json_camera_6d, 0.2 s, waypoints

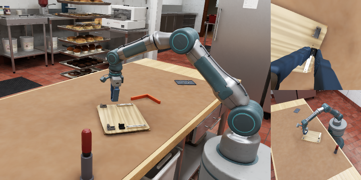R -121 46 1372, -8 88 47, -28 -47 84, 17. Base. Camera 609, 7 -93 -36
{"arm": {"position": [-0.121, 0.046, 1.372], "rotation": [-0.957, 0.060, -0.284, -0.277, -0.474, 0.836], "gripper": 0.017}, "base": [0.000, 0.000, 0.000]}

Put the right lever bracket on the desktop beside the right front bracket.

{"arm": {"position": [-0.127, 0.061, 1.376], "rotation": [-0.957, 0.052, -0.284, -0.274, -0.471, 0.838], "gripper": 0.011}, "base": [0.000, 0.000, 0.000]}
